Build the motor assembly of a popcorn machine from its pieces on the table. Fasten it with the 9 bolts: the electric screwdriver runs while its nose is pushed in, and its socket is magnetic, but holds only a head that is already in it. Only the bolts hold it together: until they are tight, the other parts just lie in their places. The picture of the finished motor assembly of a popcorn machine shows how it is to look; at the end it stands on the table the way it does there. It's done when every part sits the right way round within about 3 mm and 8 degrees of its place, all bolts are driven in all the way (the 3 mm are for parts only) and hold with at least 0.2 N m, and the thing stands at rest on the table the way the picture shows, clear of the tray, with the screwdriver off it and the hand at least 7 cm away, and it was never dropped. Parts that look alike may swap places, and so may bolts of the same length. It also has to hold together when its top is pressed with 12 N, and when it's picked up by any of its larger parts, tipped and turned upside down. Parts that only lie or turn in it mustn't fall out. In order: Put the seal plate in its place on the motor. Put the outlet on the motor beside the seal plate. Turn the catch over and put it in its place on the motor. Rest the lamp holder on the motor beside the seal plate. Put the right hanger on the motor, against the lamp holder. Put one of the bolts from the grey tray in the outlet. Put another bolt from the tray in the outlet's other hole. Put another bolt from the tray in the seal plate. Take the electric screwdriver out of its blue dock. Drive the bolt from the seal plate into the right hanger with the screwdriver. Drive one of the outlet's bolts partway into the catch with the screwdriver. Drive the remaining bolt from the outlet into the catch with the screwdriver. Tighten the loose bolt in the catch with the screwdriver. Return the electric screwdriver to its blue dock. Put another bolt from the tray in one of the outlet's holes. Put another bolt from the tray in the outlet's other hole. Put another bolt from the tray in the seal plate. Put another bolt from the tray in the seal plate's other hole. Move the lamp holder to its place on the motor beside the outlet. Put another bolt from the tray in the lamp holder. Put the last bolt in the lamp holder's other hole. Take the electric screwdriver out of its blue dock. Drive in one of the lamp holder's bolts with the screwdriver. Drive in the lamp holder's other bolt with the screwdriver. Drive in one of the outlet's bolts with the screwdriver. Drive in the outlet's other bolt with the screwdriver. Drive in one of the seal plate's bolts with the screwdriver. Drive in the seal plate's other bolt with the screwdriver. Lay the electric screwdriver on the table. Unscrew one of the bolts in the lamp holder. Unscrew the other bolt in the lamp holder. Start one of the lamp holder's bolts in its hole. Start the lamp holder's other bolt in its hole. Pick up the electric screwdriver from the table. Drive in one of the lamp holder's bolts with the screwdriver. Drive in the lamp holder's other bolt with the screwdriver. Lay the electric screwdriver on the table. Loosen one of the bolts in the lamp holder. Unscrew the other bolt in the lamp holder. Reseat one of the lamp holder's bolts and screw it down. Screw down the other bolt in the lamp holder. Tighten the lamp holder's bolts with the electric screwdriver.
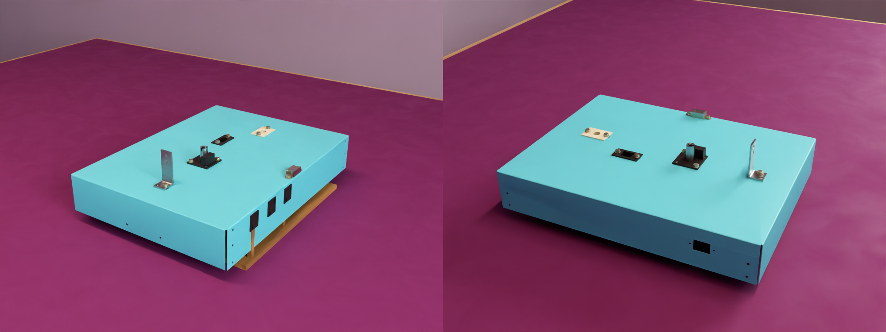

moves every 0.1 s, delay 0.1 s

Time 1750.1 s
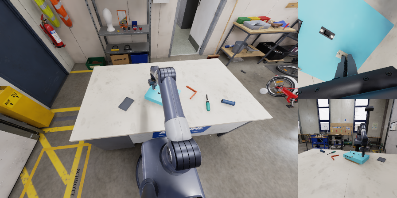C554 R511693423500600499408499461005e521590352 E494554

hold
hold
hold
hold
hold
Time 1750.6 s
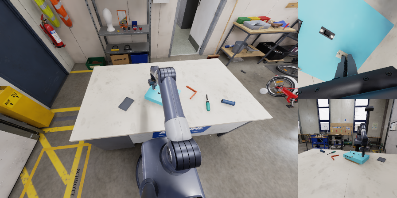C554 R511693424500600499408500461005e521590352 E494554

hold
R500499499500498501500
R500499499500493501500
R501499499500490500500
R501499499500490500500
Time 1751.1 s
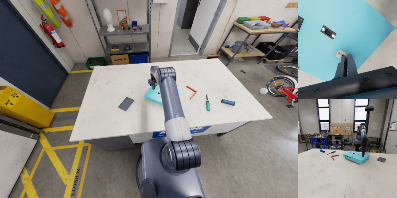C554 R508695425499600499411499454005e518592354 E494554

R501499500500489500500
R500499500500489500500
R500499500500489500500
R500499499500489500500
R500499499500490500500
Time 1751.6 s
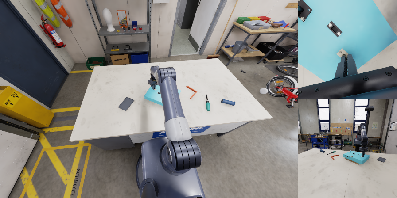C554 R508695426500600498423499436005e518592355 E494554

R500499499500490500500
R500499499500489500500
R501499499500489500500
R501499499500490500500
R501499499500490500500
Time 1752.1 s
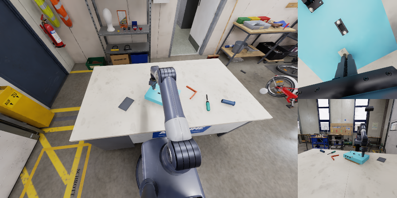C554 R508695425500600498436499423005e518592354 E494554

R500499499500490500500
R500499499500490500500
R500499499500489500500
R500499499500489500500
R501499499500489500500
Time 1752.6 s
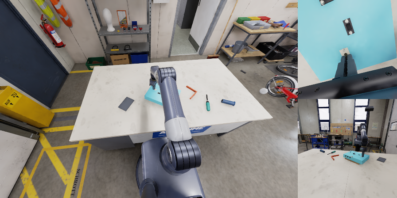C554 R512693424500600499454499411005e522590352 E494554

R501499499500490500500
R501499499500490500500
R500499499500503500500
hold
hold
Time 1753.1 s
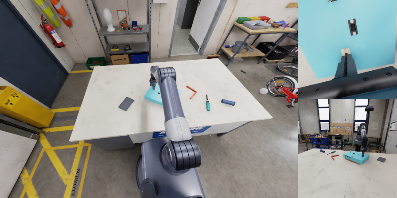C554 R512693424500600499459499409005e522590352 E494554

hold
hold
R501499499500500500514
R501499499500500500507
hold
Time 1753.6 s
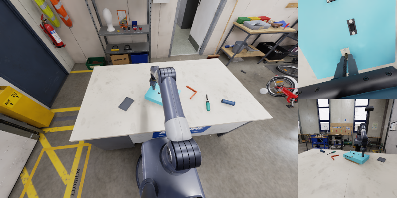C554 R508695426500600499459499409013e518592354 E494554

hold
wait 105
R499499500501499500500
R498499501501497501500
hold
R501500500
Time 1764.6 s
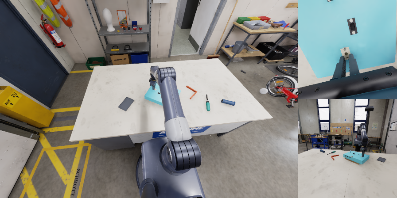C554 R508695426500600499462499408012e518592354 E494554

hold
hold
R500499499
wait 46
R500498498
R500498498500507500500
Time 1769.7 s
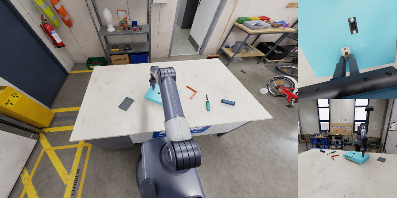C554 R508695426500600499462499408012e518592354 E494554

R500499499500525500500
R500500499500539500500
R500499499500545500500
R500499499500546500500
R501499499500546500500
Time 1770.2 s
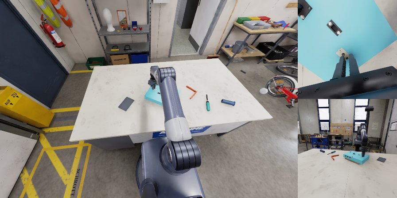C554 R507695426500600499412499453012e518592354 E494554

R501499499500546500500
R501499499500546500500
R501499499500546500500
R501499499500545500500
R501499499501546500500
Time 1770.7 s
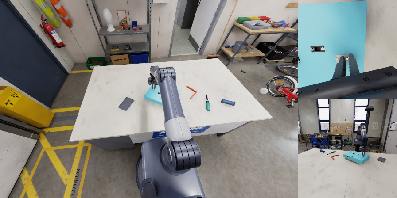C554 R507695426500600499404500529012e518592354 E494554

R500499499501546500500
R500499499500545500500
R501499499500545500500
R501499500500545500500
R500499500500546500500
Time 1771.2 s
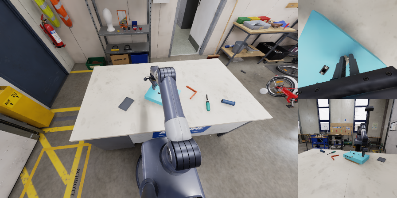C554 R507695426500600499469501595012e518592354 E494554

R500500499500546500500
R500499499500545500500
R501499500500538500500
R501499500501520500500
R501499499501506500500
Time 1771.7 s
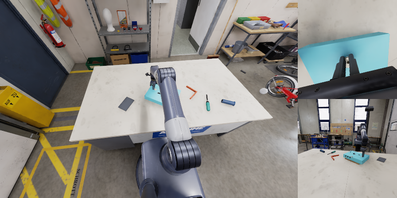C554 R507695426500600499537501593012e518592355 E494554

hold
hold
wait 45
R500500499
hold
hold
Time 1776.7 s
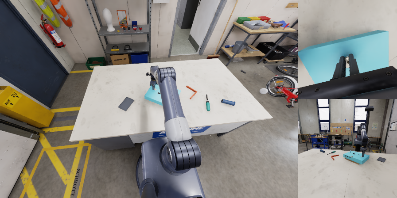C554 R507695426500600500538500593012e518592354 E494554

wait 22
R501499499500500500488
hold
hold
hold
hold
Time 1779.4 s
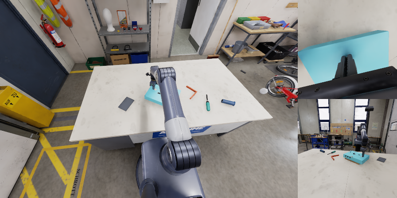C554 R507695426501600499538500593005e518592354 E494554

hold
hold
hold
hold
hold
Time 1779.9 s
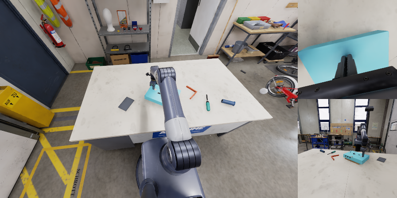C554 R507695426501600500538500592005e518592354 E494554

hold
hold
R500499499500493500500
R500499499500475500500
R500500499500460500500
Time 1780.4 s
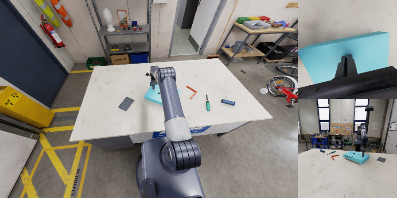C554 R507695426501600500529500596005e518592354 E494554

R500500499500455500500
R500500499500454500500
R500500499500455500500
R500500499499454500500
R500500499499454500500
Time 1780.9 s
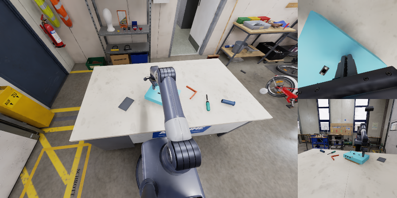C554 R507695426501600500440501580005e517592354 E494554

R500500499500454501500
R500500498500455501500
R500500498500454500500
R500500498500455500500
R500500498500462500500
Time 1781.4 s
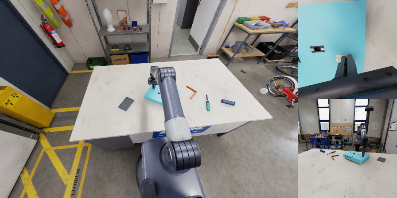C554 R507695426500600500400500505005e518591354 E494554

R500500498499480500500
R500500499499494500500
hold
hold
hold
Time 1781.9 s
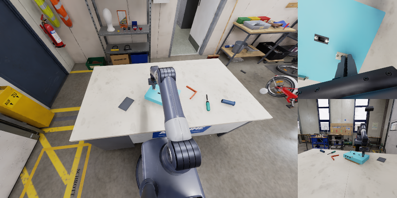C554 R507695426500600499401500486005e518592354 E494554

hold
R500500498500499501500
R500500499500485501500
R500500499500467500500
R500500499500457500500
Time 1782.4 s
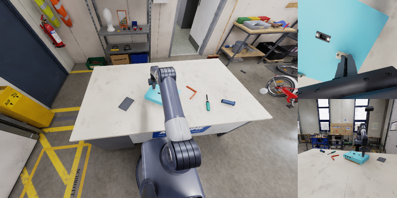C554 R507695426500600500404500470005e518592354 E494554

R500500499500454500500
R500500499500453500500
R500500499500454500500
R500500499500455500500
R499500499500454500500
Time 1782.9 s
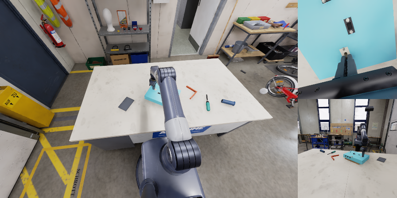C554 R508695426500600500470500405005e518592354 E494554

R499500499500455501500
R499500499500454501500
R499500499500455500500
R499500499500456500500
R499500499500469501500
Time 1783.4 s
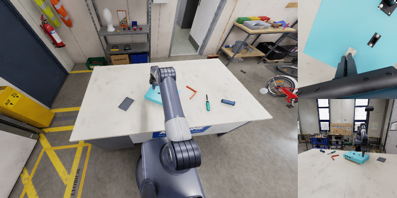C554 R507695426500600499545499411005e518592354 E494554

R499500499500489501500
hold
hold
hold
hold
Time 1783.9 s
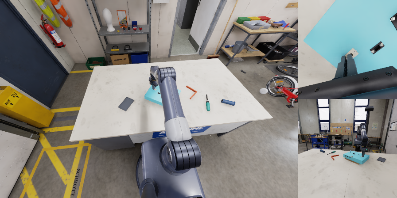C554 R507695426500600499561499421005e518592354 E494554

hold
hold
hold
hold
hold
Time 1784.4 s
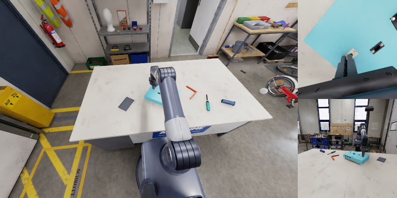C554 R507695426500600499561499421005e518592354 E494554

hold
hold
hold
hold
hold
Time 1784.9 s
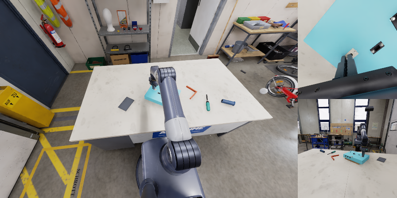C554 R507695426500600499561499421005e518592354 E494554

hold
hold
hold
hold
hold
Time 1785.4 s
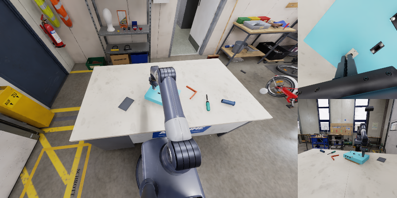C554 R507695426500600499561499421005e518592354 E494554

hold
hold
hold
hold
hold
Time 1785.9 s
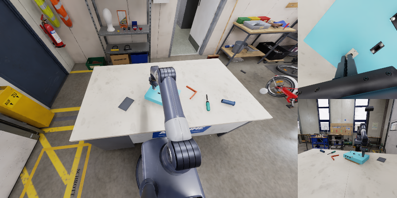C554 R507695426500600499561499421005e518592354 E494554

hold
hold
hold
hold
hold
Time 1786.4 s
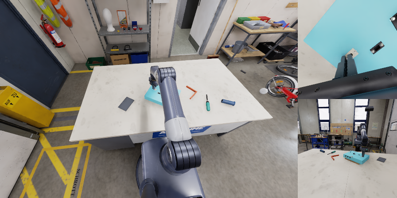C554 R507695426500600499561499421005e518592354 E494554

hold
hold
hold
hold
hold
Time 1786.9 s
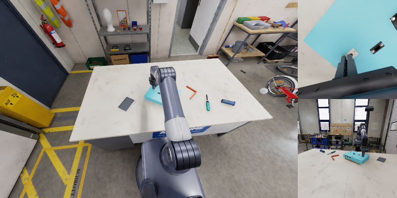C554 R507695426500600499561499421005e518592354 E494554

hold
hold
hold
hold
hold
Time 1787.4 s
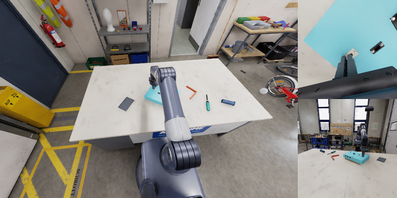C554 R507695426500600499561499421005e518592354 E494554

R499500499500500500515
R499500499500500500507
R499500499500501501500
hold
R501499499500507500500
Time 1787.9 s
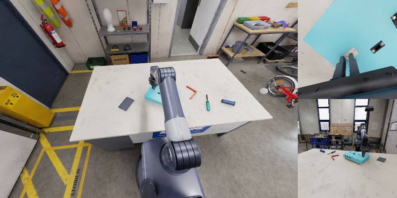C554 R507695426500600499561500421012e518592354 E494554

R501499500500525500500
R500499500500542500500
R500499499500549500500
R500498499500550500500
R501498499500550500500
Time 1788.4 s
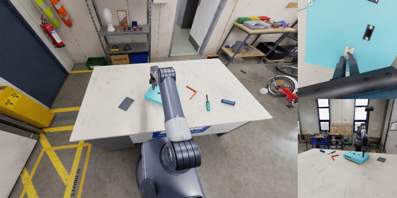C554 R507695426500600499492499400012e518592354 E494554

R501499499501550500500
R501500499501549500500
R501500498500549500500
R501499498500550500500
R501498499500550500500
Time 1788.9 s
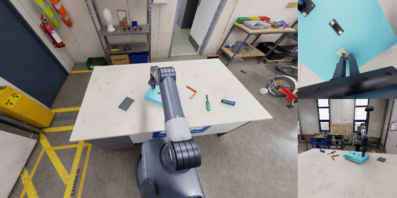C554 R507695426500600500414500449012e518591354 E494554

R501498499500549501500
R501500499500550501500
R500499499500550500500
R500499499500549500500
R500499499500549500500
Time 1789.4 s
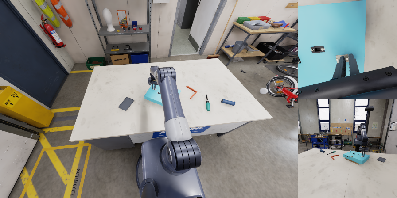C554 R507695425500600500408500540012e518591354 E494554

R501499499500550500500
R501499500500550500500
R500499500500549500500
R500500499500549500500
R500499499501550500500
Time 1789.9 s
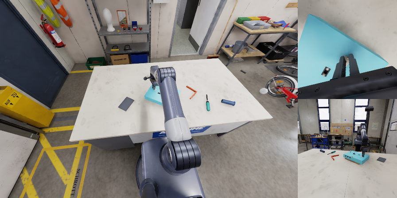C554 R507695426500600499470501595012e518592354 E494554

R501499499501550500500
R500498500500544500500
R500499499500524500500
R501499499500507500500
R501499499
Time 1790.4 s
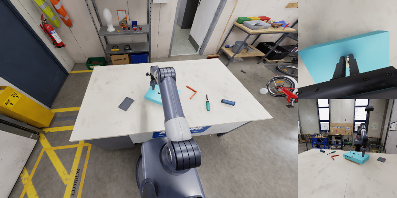C554 R511693423500600499538501592012e521590352 E494554

hold
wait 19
R501499500
R502500500
R502500500
hold
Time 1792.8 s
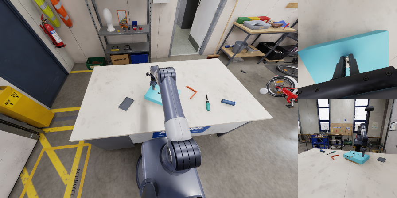C554 R508695426500600499538501593012e518592355 E494554

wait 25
R500500499
hold
R500500499
hold
hold
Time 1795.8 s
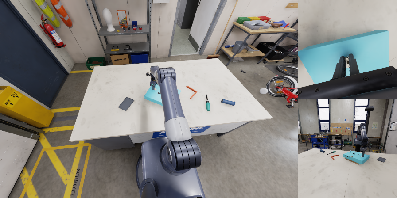C554 R507695426500600499538501593012e518592355 E494554

hold
hold
hold
hold
hold
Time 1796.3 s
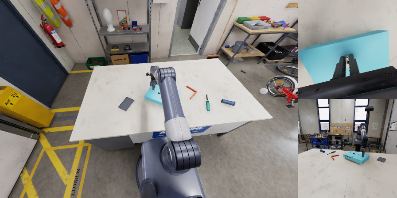C554 R507695426500600499538501593012e518592355 E494554

hold
hold
hold
hold
hold
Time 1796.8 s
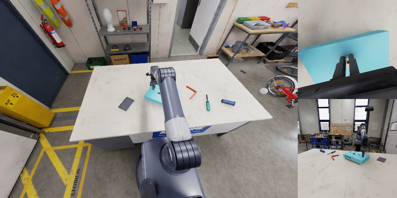C554 R507695426500600499538501593012e518592355 E494554

hold
hold
hold
hold
hold
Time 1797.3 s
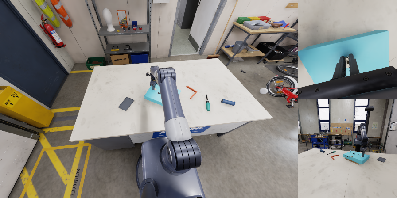C554 R507695426500600499538501593012e518592355 E494554

hold
hold
hold
hold
hold
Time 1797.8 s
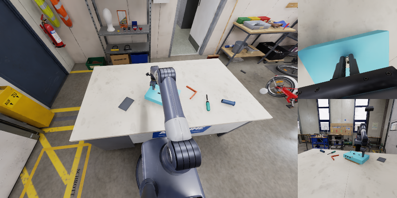C554 R507695426500600499538501593012e518592355 E494554

hold
hold
hold
hold
hold
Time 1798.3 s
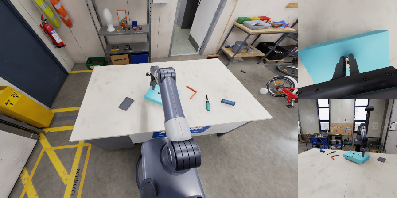C554 R507695426500600499538501593012e518592355 E494554

R500499499500500500488
hold
hold
hold
hold
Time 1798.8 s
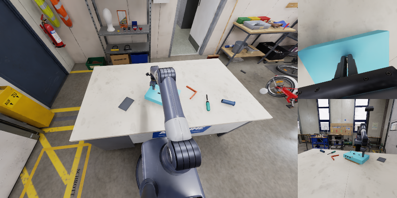C554 R507695426501600499538501593006e518592355 E494554

hold
hold
hold
hold
hold
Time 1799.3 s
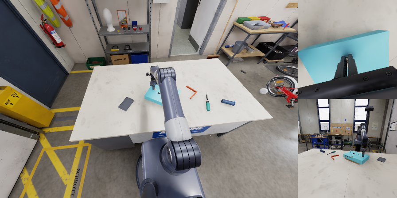C554 R507695426501600499538501593006e518592355 E494554

hold
hold
R500499499500494500500
R500499499500475501500
R500499499500458501500
